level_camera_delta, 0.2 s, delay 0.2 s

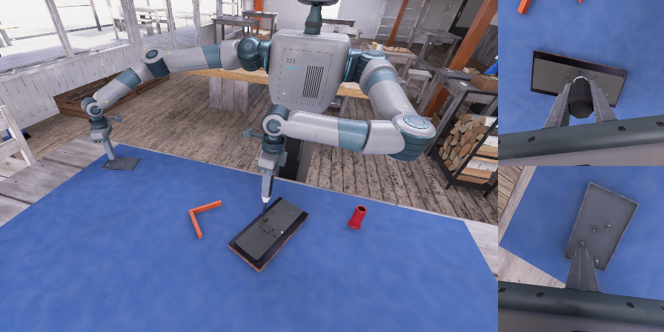R -648 697 950, 1 100 0, 18 0 -98, 0. L 85 545 583, -1 100 0, 35 0 94, 32. Base. Camera 726, 3 61 79, 100 -4 0

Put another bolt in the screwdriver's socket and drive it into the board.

R500500500500500500500 L497501501500500500490 B500500500
